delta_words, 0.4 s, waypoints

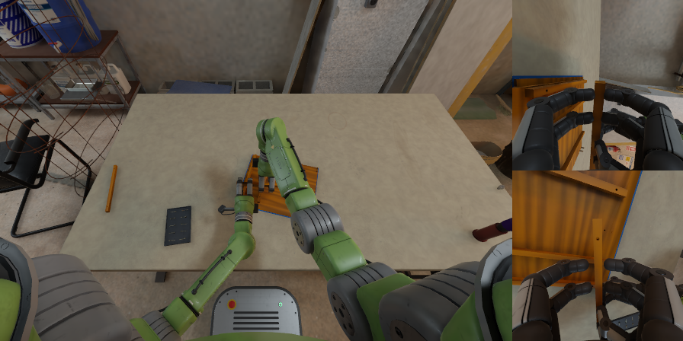R 35 718 413, -4 98 -18, -1 -18 -98, 19, tips 18 -19 130, 18 16 130, -18 17 130, -18 -16 130. L -40 713 423, 1 17 99, 1 -99 17, 9, tips 18 14 129, 18 -11 128, -18 -12 128, -18 12 128. Base. Head 0 56. Camera 1571, 0 83 56, 100 0 0

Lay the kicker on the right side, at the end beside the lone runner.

R tipaway 0 close 19t500509497i500487495m500487495r500513494 L left 1 tipaway 0 close 9t500497498i500506497m500506497r500493497 B500500500
